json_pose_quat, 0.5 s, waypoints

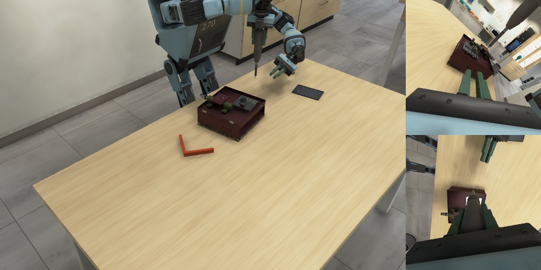R 459 -95 1120, 1 0 -100, 87 49 1, 36. L 472 44 905, -1 -98 -22, -89 -9 44, 13. Base. Camera 1332 -1324 1768, -55 55 -62, 71 71 0
{"right": {"position": [0.459, -0.095, 1.120], "rotation": [0.002, 0.507, 0.862, 0.002], "gripper": 0.036}, "left": {"position": [0.472, 0.044, 0.905], "rotation": [0.534, 0.663, -0.412, 0.324], "gripper": 0.013}, "base": [0.000, 0.000, 0.000]}

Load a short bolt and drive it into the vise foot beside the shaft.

{"right": {"position": [0.452, -0.192, 1.105], "rotation": [0.002, 0.507, 0.862, 0.001], "gripper": 0.000}, "left": {"position": [0.485, 0.095, 0.879], "rotation": [0.465, 0.867, -0.157, 0.087]}}
